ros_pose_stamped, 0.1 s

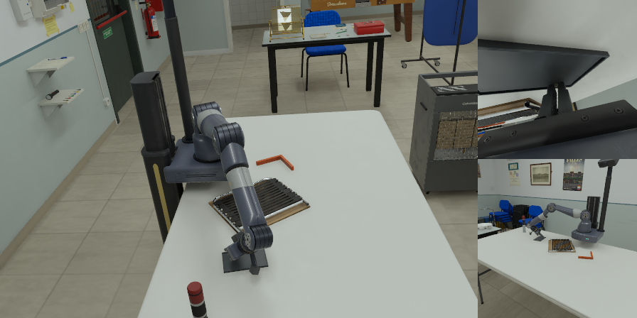R 183 -464 19, -48 53 -70, -74 -67 0, 6. Base. Camera 399 -1564 986, -13 87 -48, 99 9 -10
pose: {position: {x: 0.1827, y: -0.4643, z: 0.0186}, orientation: {x: -0.844, y: 0.373, z: 0.352, w: 0.156}}
gripper: {position: 0.0061}
base: {forward: 0.0000, left: 0.0000, turn_left: 0.000}

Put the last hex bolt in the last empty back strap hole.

pose: {position: {x: 0.1829, y: -0.4634, z: 0.0219}, orientation: {x: -0.845, y: 0.373, z: 0.350, w: 0.156}}
gripper: {position: 0.0000}
base: {forward: 0.0000, left: 0.0001, turn_left: 0.000}
